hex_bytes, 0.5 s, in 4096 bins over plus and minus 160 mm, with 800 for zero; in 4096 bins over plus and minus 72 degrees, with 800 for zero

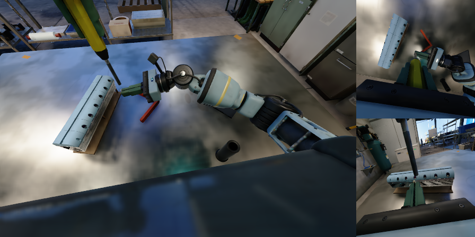R -186 311 298, -97 17 -16, -16 0 99, 2. L -198 124 309, 1 100 0, 99 -1 17, 30. Base. Camera 1208, 0 85 52, 100 0 0

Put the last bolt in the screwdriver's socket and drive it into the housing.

800800800800800800FFF79D7ED884800800800FF3800800800
